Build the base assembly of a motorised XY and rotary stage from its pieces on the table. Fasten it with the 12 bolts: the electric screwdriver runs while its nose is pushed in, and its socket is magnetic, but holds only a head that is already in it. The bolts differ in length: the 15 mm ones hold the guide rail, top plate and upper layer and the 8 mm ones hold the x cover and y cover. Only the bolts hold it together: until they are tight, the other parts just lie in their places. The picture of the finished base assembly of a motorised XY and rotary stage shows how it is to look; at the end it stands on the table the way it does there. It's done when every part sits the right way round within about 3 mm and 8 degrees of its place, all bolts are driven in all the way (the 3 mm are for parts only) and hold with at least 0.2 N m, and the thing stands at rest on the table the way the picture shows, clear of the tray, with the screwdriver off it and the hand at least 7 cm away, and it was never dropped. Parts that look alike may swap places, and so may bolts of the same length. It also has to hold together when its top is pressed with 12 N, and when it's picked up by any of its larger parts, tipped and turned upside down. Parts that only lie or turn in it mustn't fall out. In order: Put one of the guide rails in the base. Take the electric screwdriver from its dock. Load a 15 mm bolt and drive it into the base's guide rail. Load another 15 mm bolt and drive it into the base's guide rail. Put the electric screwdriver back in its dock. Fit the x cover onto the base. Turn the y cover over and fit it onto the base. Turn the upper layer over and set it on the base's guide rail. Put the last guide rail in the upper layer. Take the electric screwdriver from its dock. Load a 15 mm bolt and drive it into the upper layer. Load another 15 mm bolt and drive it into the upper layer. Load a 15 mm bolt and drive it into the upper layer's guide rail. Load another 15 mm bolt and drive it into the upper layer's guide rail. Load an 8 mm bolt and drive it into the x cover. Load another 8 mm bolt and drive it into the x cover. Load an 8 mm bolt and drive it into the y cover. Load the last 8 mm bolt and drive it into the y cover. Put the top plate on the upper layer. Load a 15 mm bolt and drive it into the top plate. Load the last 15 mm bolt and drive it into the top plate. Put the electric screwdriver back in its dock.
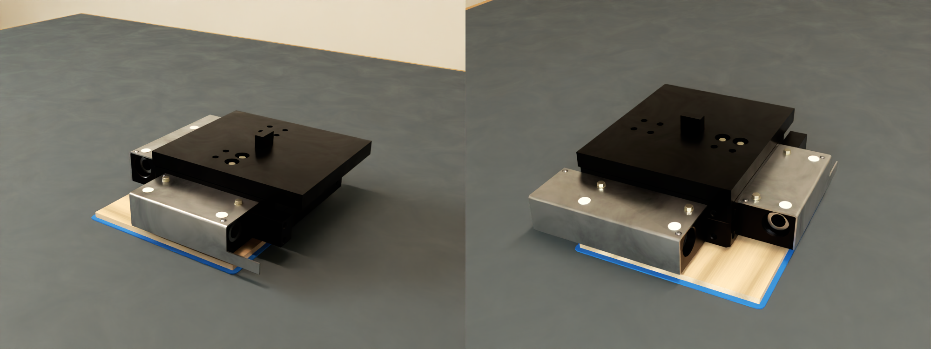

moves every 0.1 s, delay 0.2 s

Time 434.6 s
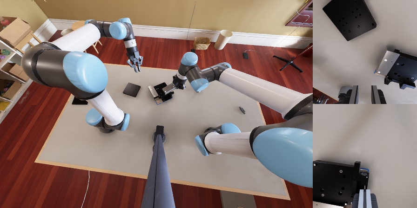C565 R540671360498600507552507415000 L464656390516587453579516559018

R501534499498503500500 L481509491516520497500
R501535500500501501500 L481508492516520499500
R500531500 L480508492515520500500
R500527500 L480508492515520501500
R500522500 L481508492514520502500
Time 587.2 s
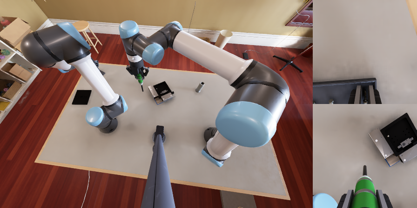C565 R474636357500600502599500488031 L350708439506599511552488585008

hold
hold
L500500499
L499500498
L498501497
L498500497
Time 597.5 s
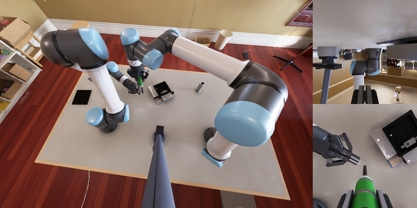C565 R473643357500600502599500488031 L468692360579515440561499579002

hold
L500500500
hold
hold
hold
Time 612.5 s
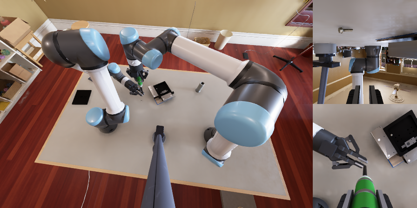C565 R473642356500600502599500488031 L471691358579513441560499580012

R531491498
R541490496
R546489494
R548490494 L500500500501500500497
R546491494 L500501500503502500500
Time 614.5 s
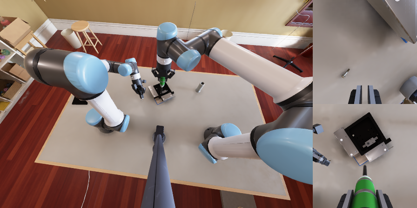C565 R510635351500600502599500488031 L469699355520579443579452461008

L500505499524525498500
L500505498524525499500
L500505498523523499500
L500504499519520499500
L500503499514515500500
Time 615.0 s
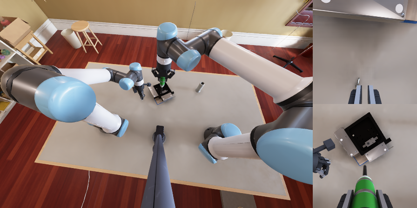C565 R510635351500600502599500488031 L469701354503597477545479413008

L499502499510509500500
L499502499505504500500
hold
hold
hold
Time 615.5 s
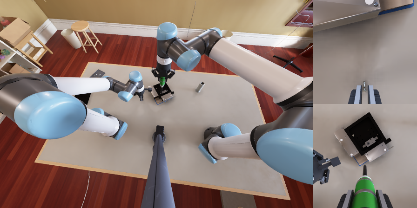C565 R510635351500600502599500488031 L469703354501600500523500403008

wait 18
L500502500
L500506500
L500510500500499500500
L500511500
L500511501
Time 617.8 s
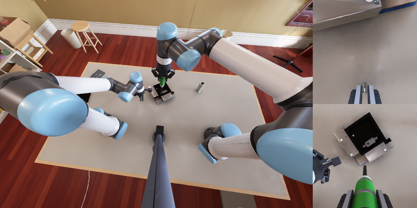C565 R510635351500600502599500488031 L469705354501600500523500403008

L500509501
L500507500
hold
L500501500
L500501500
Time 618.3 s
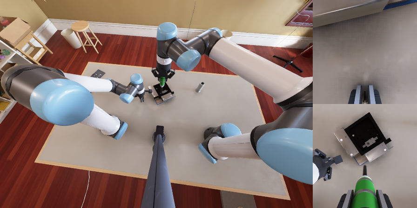C565 R510635351500600502599500488031 L469709354501600500524500403008

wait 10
L500501500
L500502501
L499502501
hold
hold
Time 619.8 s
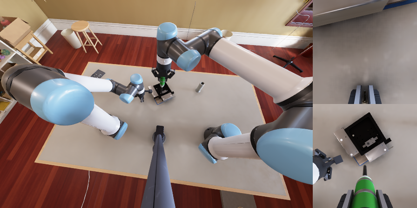C565 R510635351500600502599500488031 L469709354501600500524500403008

hold
hold
hold
L500502500500500501497
hold
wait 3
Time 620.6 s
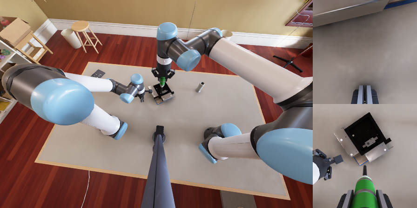C565 R510635351500600502599500488031 L469709354500600500524500403002

hold
hold
hold
hold
hold
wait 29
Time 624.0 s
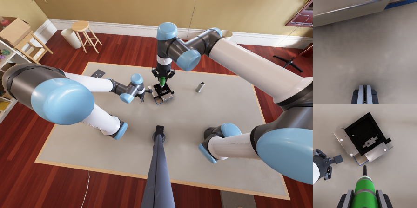C565 R510635351500600502599500488031 L469709354500600500524500403002

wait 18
L500501500
L499499500
L499494500
L500486500
L500479501500499500500
L500476501498497500500
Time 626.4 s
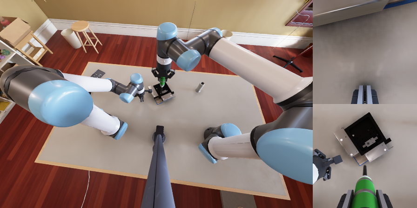C565 R510635351500600502599500488031 L469708354500600500524500403002

L500477501494494500500
L499483501488488500500
L499490501483482500500
L500496502479478501500
R498499500 L500498502477476502500
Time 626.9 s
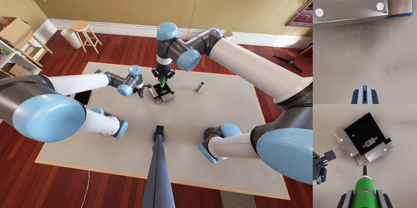C565 R510635351500600502599500488031 L468697355501599488537489408002

R493500501 L499499502477475502500
R487501502 L499498502476474502500
R479501503 L500498502476474502500
R473502503 L500498502476474503500
R469502504 L500499502475474503500
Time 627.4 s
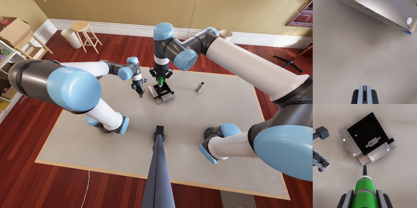C565 R506635352500600502599500488031 L468696356513587452573459446002

R466502505 L501499503475474503500
R464501505 L501498503475474504500
R464501505 L500497503474474504500
R466501505 L500497504473475504500
R469502505 L500498504473475504500
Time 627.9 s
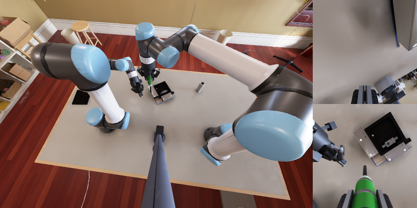C565 R488636354501600502599500488031 L468694357538560430588454508002

R476504503 L500498504473476504500
R481506502 L500497504472476504500
R488508501 L500497504472477503500
R495509501 L501497502475480503500
R498508501 L504497500481486502500
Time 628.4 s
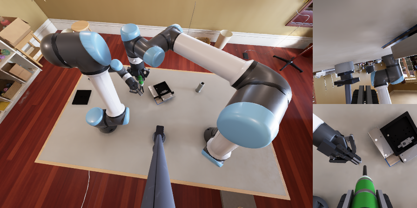C565 R474639356500600502599500488031 L469693359568528432573480565002

R500507500 L506496497489492500500
R500505500 L505496497495496500500
R500502501 L503497497
L502498498
hold
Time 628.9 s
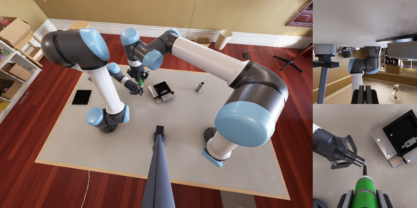C565 R473643356500600502599500488031 L471691358580514441560500580002

hold
hold
hold
hold
hold
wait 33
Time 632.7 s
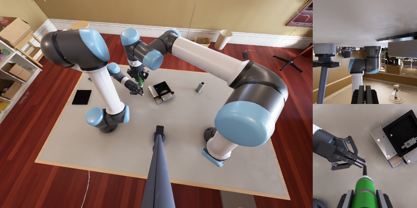C565 R473643357500600502599500488031 L471690358579514441560500580002

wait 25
R500502500
R500504500
R500505500
R500505500
R500505500
R500504500
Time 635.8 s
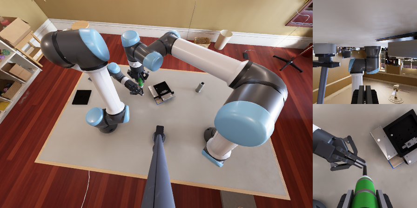C565 R473645357500600502599500488031 L471690358579514441560500580002

R500505500 L500499500
R500506500
R500506500
R500506500
R501505500500500499500
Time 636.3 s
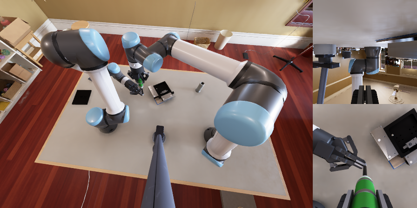C565 R473647357500600502599500488031 L471691358579514441560500580002

hold
R500501500
R500500500
hold
R501501500
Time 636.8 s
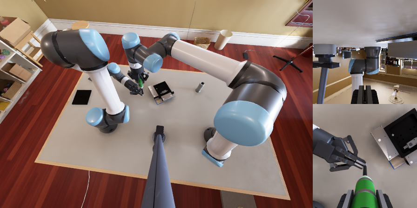C565 R473647357500600502599500488031 L471691358579514441560500580002

hold
hold
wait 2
L500500500500500500506
R500500500
R500499500 L499499501
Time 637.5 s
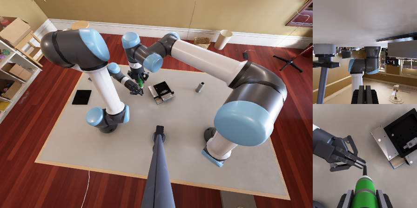C565 R473647357500600502599500488031 L471691358579514441560500580002

hold
R500497500 L500500500
R500493500
R500489500
R500487501
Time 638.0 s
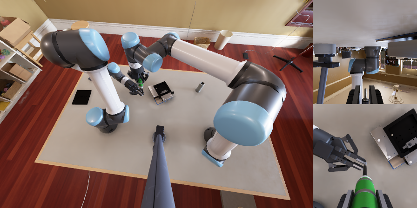C565 R473646357501600502599500488031 L471690358579514441560500580012

R500489501
hold
hold
hold
hold
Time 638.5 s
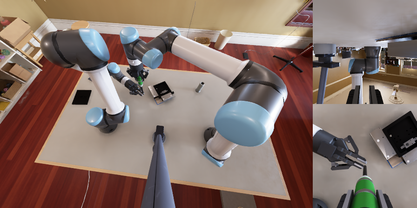C565 R473642357500600502599500488031 L471691358579514441560500580012

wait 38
R501498500
R506495502
R513492505
R524488510
R534486513
R539491515
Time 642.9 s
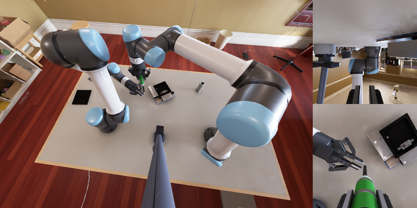C565 R477640358500600502599500488031 L471691358579514441560500580012

R542499516 L499500501
R546504517 L494499505
R546506516 L487499509503501499497
R544508516 L476500513511502496500
R542510516 L467501517519504493500
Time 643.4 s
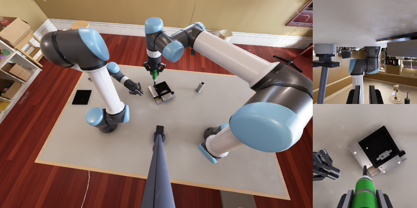C565 R500638367500600502599500488031 L469690360579514441560499580012

R540516515 L461503520527507491500
R537522513 L458505521533509489500
R529526511 L457505521535510489500
R521525508 L457505521535511491500
R513522505 L456505520535513492500
